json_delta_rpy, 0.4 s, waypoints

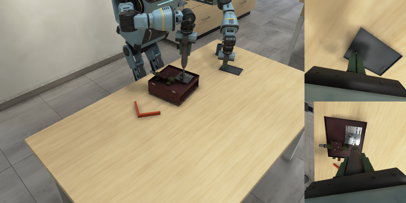R 513 -240 1053, 1 0 -100, 87 49 0, 36. L 540 203 775, -1 0 -100, 86 50 -1, 2. Base. Camera 1332 -1324 1768, -55 55 -62, 71 70 0

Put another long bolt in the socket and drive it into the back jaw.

{"right": {"position": {"x": 0.1, "y": -0.8, "z": -2.5}, "rotation": {"roll": 0.2, "pitch": -0.2, "yaw": 0.1}, "grip": 0.00}, "left": {"position": {"x": -0.4, "y": -0.1, "z": -0.2}, "rotation": {"roll": 0.0, "pitch": -0.1, "yaw": 0.0}, "grip": 0.00}, "base": {"forward": 0.5, "left": 0.8, "turn_left": 0.0}}
